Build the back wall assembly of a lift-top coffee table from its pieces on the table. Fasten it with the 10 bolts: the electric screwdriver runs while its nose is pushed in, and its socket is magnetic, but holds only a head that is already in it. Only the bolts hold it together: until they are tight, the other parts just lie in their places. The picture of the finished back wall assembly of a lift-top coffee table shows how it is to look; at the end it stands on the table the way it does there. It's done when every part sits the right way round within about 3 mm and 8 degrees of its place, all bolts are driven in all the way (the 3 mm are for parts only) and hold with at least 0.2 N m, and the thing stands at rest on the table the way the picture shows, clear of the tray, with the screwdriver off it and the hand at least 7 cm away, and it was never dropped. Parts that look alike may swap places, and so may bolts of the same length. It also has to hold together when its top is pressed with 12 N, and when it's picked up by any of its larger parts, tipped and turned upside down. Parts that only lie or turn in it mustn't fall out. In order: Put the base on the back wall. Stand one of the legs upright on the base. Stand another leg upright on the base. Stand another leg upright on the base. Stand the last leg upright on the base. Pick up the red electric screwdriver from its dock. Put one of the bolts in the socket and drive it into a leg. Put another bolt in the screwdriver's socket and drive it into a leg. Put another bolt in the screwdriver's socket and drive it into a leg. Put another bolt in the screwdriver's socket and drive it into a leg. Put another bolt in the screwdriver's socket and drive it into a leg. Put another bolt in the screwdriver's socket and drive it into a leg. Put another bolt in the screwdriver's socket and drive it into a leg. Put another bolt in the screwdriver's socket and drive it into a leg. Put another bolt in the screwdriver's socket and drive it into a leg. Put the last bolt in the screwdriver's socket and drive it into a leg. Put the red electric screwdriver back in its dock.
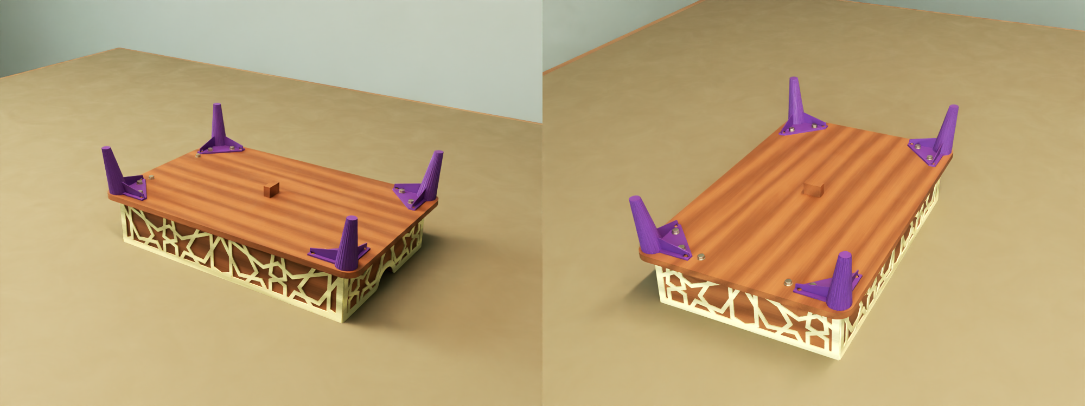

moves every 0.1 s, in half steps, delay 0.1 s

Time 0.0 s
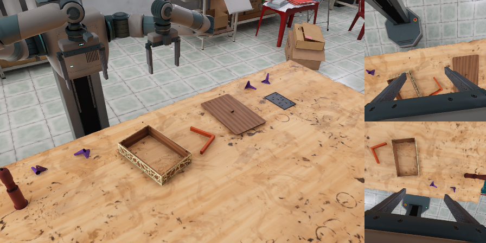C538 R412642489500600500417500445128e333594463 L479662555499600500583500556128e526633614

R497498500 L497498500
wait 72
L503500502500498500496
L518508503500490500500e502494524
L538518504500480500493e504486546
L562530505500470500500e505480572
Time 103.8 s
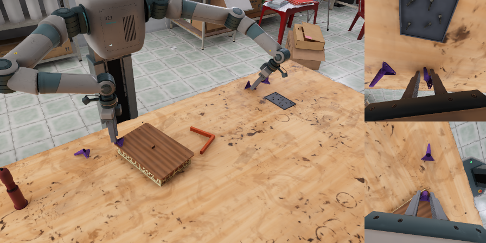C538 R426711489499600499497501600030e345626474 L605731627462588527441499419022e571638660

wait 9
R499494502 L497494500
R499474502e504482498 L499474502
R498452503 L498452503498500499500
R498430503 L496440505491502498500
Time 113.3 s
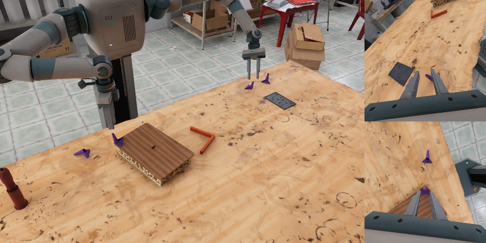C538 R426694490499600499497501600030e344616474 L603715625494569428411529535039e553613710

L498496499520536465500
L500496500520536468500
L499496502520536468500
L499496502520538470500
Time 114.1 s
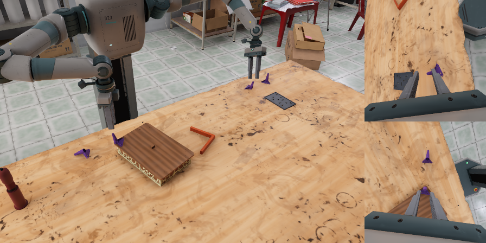C538 R426694490499600499497501600030e344616474 L603715625495584446446543572043e553611709

L497496500521542476500
L497496500521542476500
L499494502522542479500
L497494500522544479500
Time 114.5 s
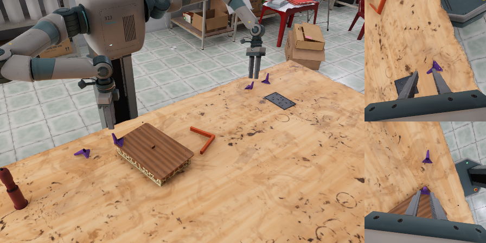C538 R426694490499600499497501600030e344616474 L603715625496590457469540586047e554611708

L499492502520544480500
L500494500522546482500
L502494501521546483500
L498496499522546484500
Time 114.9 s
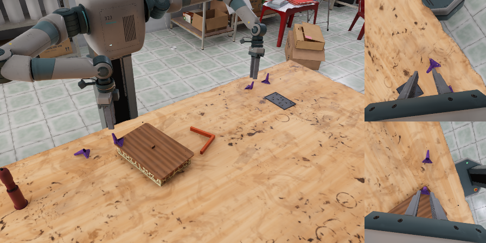C538 R426694490499600499497501600030e344616474 L603714625497595468494532594047e556613706

L498496499521546486504
L497496500523546487500
L497496500521546489500
L496498502523546490500
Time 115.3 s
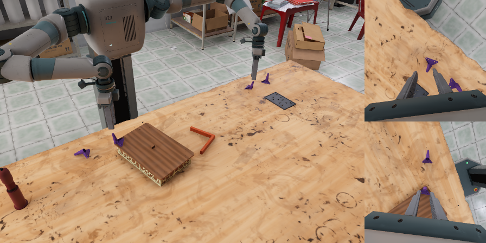C538 R426694490499600499497501600030e344616474 L603714625498598479519521596051e558616703

L498500503522546492500
L498502503522546494500
L498504506521542496503
L498504506518536496500
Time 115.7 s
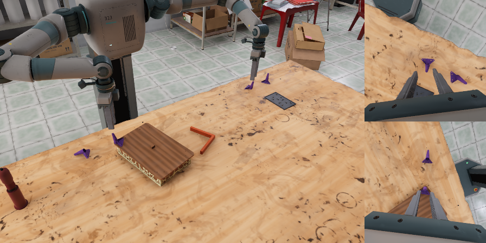C538 R426694490499600499497501600030e344616474 L603714625499600491543509590051e560619699

L499502504512528497496
L498500503508518496500
L497498500504510498500
hold
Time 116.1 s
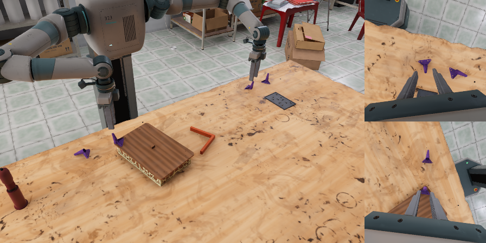C538 R426694490499600499497501600030e344616474 L603715626499600499558501582049e561622696

hold
hold
hold
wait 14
L499500502500500500485
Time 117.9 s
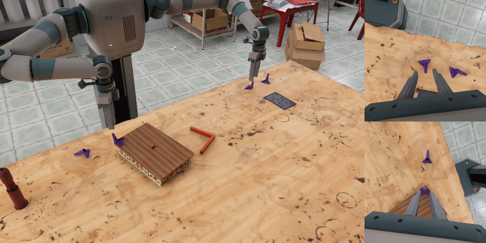C538 R426694490499600499497501600030e344616474 L603715626500600500559501581049e561622696

L499514502500498500500
L500532503500496500500
L499544502
L499546502
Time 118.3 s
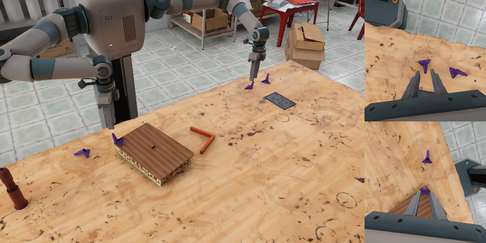C538 R426694490499600499497501600030e344616474 L603717626500600500558501581034e562623696

L499544502
L497540500
L497530500
hold
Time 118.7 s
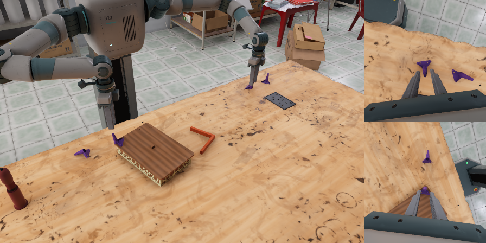C538 R426694490499600499497501600030e344616474 L603724626499600500558501582034e562625694

hold
hold
hold
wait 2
L497496500500500500466
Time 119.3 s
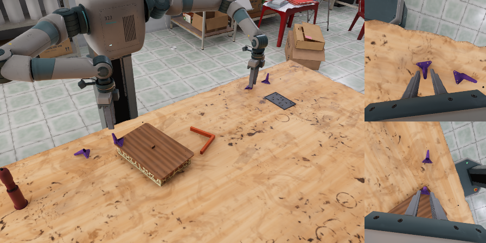C538 R426694490499600499497501600030e344616474 L603727626500600500558501582034e562626694

hold
hold
hold
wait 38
R497498500500500500505
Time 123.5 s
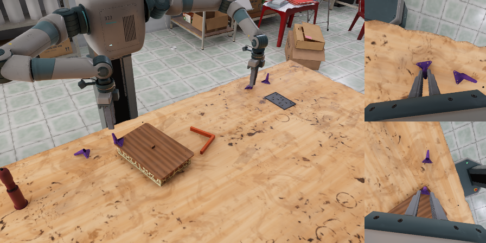C538 R426694490499600499497501600030e344616474 L603727626499600500558501582014e562626694

R486502499501500496500 L499482502
R467508497502498491500 L497458500
R441516495502498484500 L488432486500498500500
R416522491503496477504 L471418460500496500500
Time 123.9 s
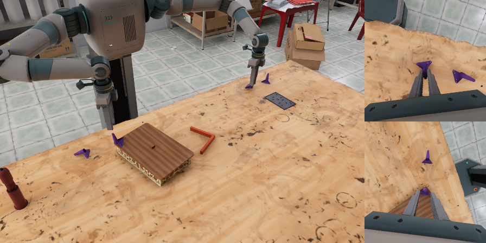C538 R424694489501600499497501600035e341617475 L604724626499600500558501582014e562626694

R397528489502496471500 L451426429500492500500
R387532489503496467503 L438446401500490500500e520522455
R383532488503496467500 L428468384500488500500
R385530489503496467504 L426480377500486500500
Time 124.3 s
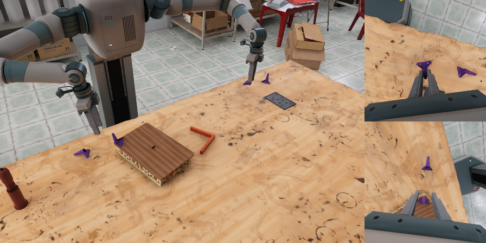C538 R410699488515599501495500600042e319620483 L597714616500600500554501584014e563625693

R385530489503496467500 L423486377500486500500
R386532490503496467500 L423486380500486500500
R397538489502496468500 L423484380500486500500
R416546491502496471504 L425482378500486500500
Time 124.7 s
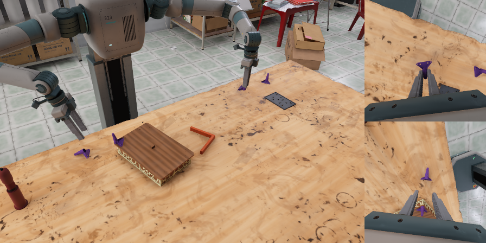C538 R393704486532595503492499600046e293621502 L586712597500600500548500588014e567632681

R442552493501496476500 L426482377500486500500e520540389
R465556496500498480500 L426484377500486500500
R482546497499500484500 L426484380500486500500
R490530500 L426484380497486500500
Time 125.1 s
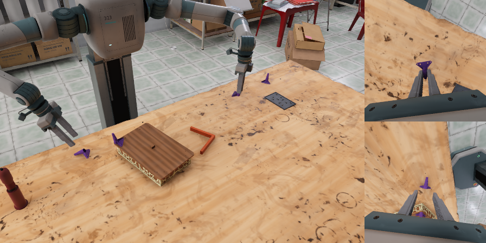C538 R384712485544590505490500600050e282620514 L574709578500600500541500591014e570638666

L425484381497486500500
R498504503 L425484381498486499500
L423484380498486499500
L423484380500486500500
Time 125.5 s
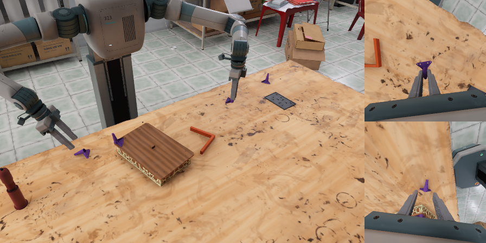C538 R383715485547588504491500600050e281620515 L563707560500600500534500594014e571643648

L425484378500486500500
L425484378500486500500
L425484378498486499500
L426484377498486499500
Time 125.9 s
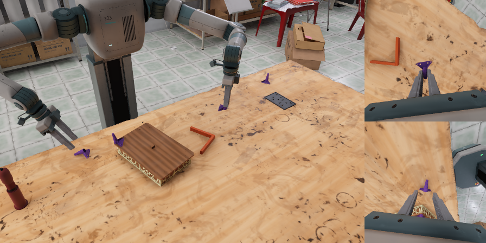C538 R383715485547588504491500600050e281620515 L552705541500600500527500596014e568647627

L425484378497484500500
L425484381497484500500
L424484383497486500500
L425486384498486499500
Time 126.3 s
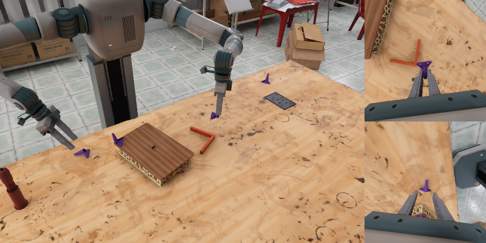C538 R383715485547588504491500600050e281620515 L541703523499600500519500598014e562648607

L425484381498486499500
L425484381498486499500
L425484378498486499500
L425486378498486499500
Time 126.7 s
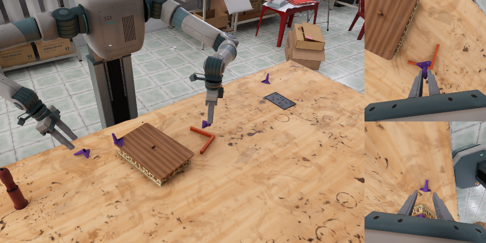C538 R383715485547588504491500600050e281620515 L529701504500600500512500599014e553647588

L425486378497486500500
L426486380497486500500
L431492386497486500500
L438506397498486499500
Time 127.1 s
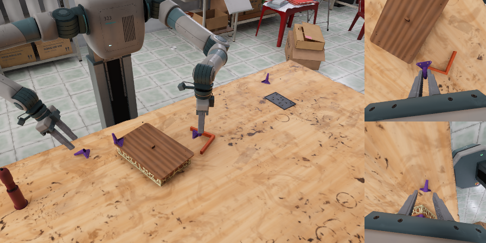C538 R383715485547588504491500600050e281620515 L518699486499600500505500600014e539643571

L453526420498488499500
L468546447498490499500
L484548472
L493534489
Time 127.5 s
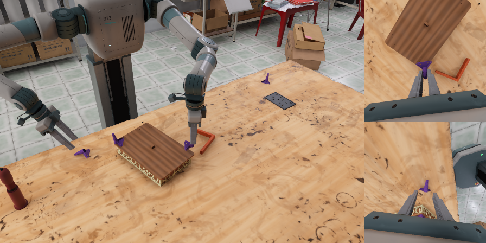C538 R383715484547588504491500600050e281620515 L511703473500600501498499600014e524640558

hold
L499504502
hold
hold
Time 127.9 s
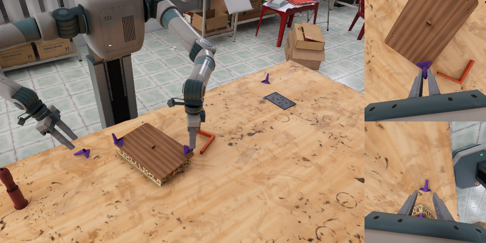C538 R383715485547588504491500600050e281620515 L510707472500600500498500600014e522642557

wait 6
L500500503
L500506503500500497500
L499514504501502496500
L499518504
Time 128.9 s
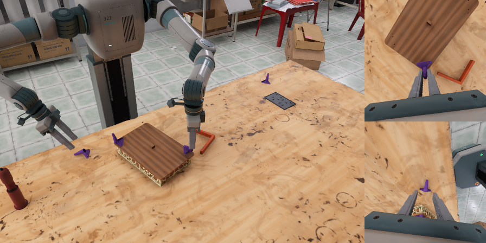C538 R383715485547588504491500600050e281620515 L510707472500600500498500600014e522642557

L501518506
hold
hold
hold
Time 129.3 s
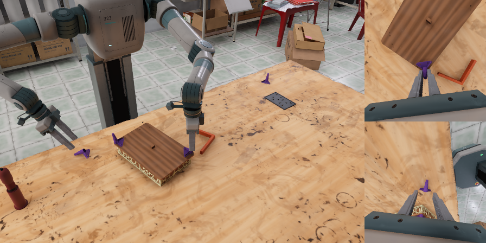C538 R383715485547588504491500600050e281620515 L510710472502600500498500600014e521643557

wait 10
L502500504
L502502504
hold
L501502506
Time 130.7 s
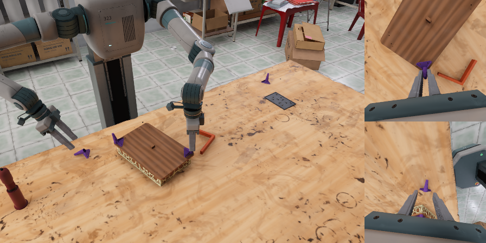C538 R383715485547588504491500600050e281620515 L510710472501600500498500600014e521643557

hold
hold
L502498501
L501498498
L500500497
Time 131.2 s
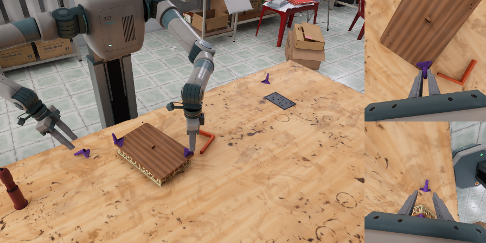C538 R383715485547588504491500600050e281620515 L510711473502600500498500600014e522644557

hold
L499500504
L499500507
hold
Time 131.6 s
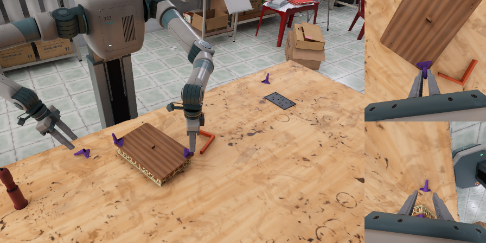C538 R383715485547588504491500600050e281620515 L510711472501600500498500600014e521643557

hold
L500500503
hold
L502500501
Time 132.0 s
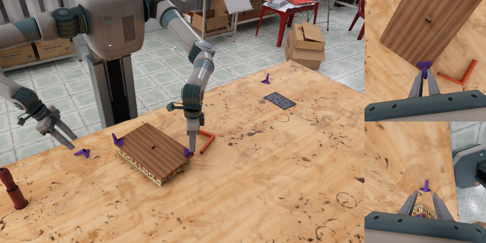C538 R383715485547588504491500600050e281620515 L510711472502600500498500600014e521644557

hold
L500500503
hold
hold
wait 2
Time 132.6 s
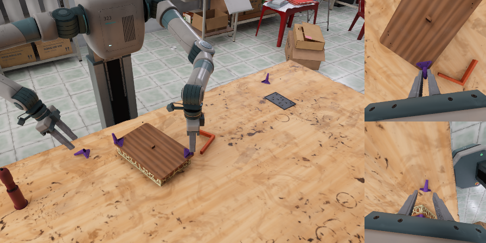C538 R383715485547588504491500600050e281620515 L510711472501600500498500600014e521644557

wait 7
L500500503500500500516
hold
hold
hold
L500496503
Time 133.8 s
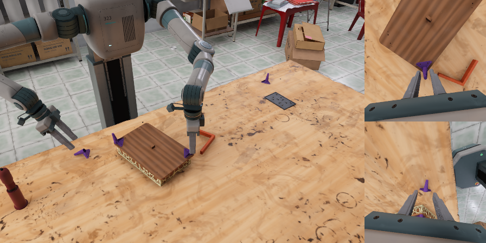C538 R383715485547588504491500600050e281620515 L510712472501600501498499600030e521644557

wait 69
R500498503500498500491
R502510504
R504530505500500500489
R505548506
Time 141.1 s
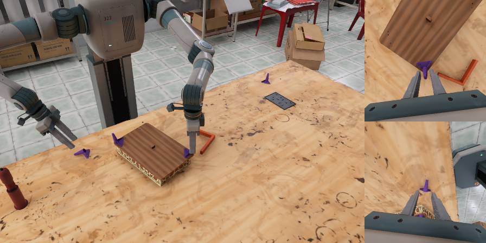C538 R383715485547588505490500600041e281620515 L510712472501600500498500600030e521644557

R508558506500500500500
R506556505
R505550504
R505544504
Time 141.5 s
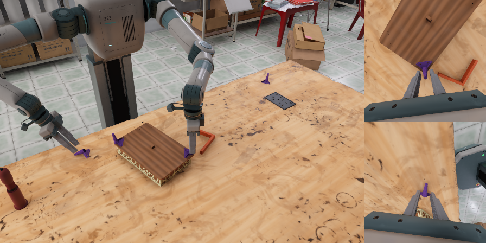C538 R384723485547588505490500599034e284622512 L510712472501600500498500600030e521644557

R503540502
R502532501
R500520503
hold
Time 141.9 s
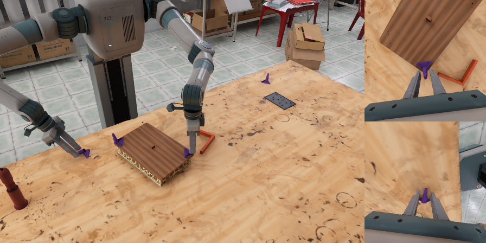C538 R384730485547588505490500599034e286625509 L510712472501600500498500600030e521644557

R500502503
hold
hold
hold
R500498503500500500466
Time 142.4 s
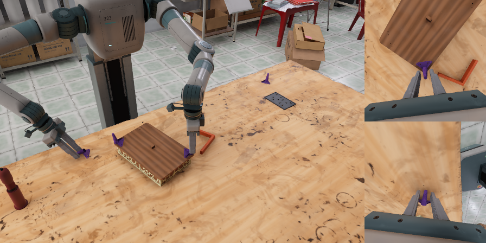C538 R384731485547588505490500599034e287625509 L510712472501600500498500600030e521644557

hold
hold
hold
hold
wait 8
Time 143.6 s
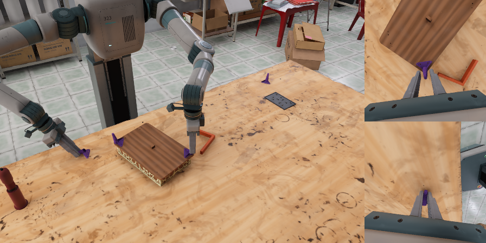C538 R384731485547588505490500599014e287625509 L510712472501600500498500600030e521644557

R500486503 L500486503
R502460501 L500464503e495488494
R502440501502504501500 L500440503
R504432501507512498500 L500424503
R506444505512522497500 L502420504
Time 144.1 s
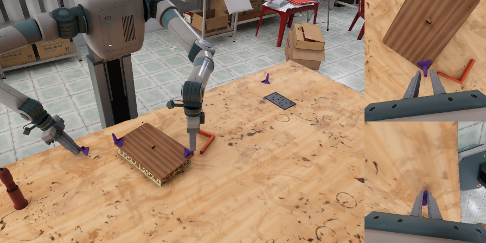C538 R384726485547588505491499600014e285624510 L510707472501600500498500600030e521643557

R508462503519534495500 L502420504
R508476503523540493500 L502434504
R509482502526544492500 L502456504
R506486502527544491500
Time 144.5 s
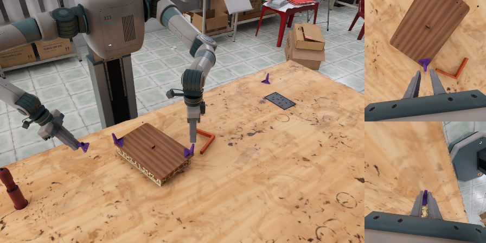C538 R385720485550587505507490599014e283622512 L511696472501600500498500600030e523637556

R506486502529544492500
R506488502529544492500
R508488503529544492500
R508488503529544492500
